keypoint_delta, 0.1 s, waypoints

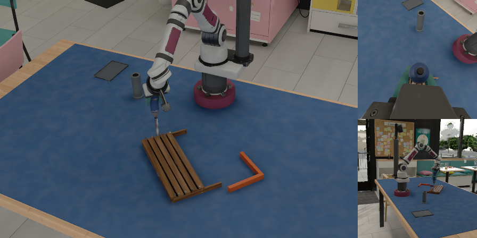R -143 954 1333, -17 82 55, 95 0 31, 30. Camera 1130, -3 61 79, 100 6 0

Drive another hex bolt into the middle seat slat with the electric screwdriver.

R500498501528501507472502489
